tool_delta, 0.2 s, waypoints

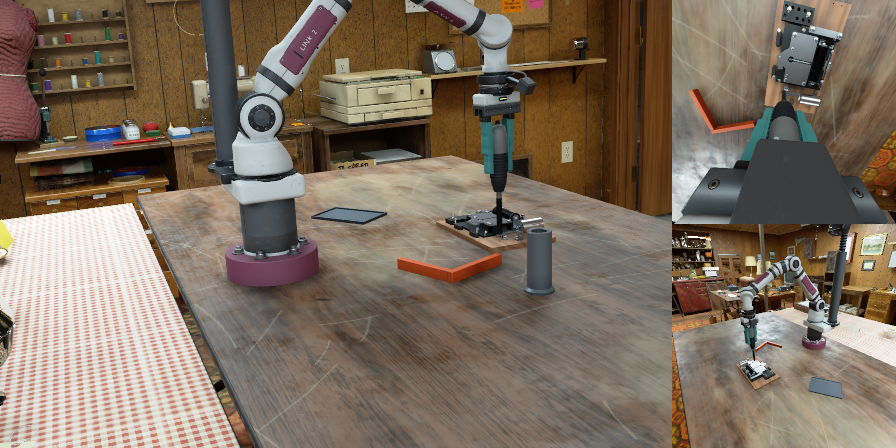R 289 296 1517, 1 100 -1, 91 0 42, 32. Camera 450, -2 25 97, 100 7 0

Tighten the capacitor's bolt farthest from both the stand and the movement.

R500500500500500500468
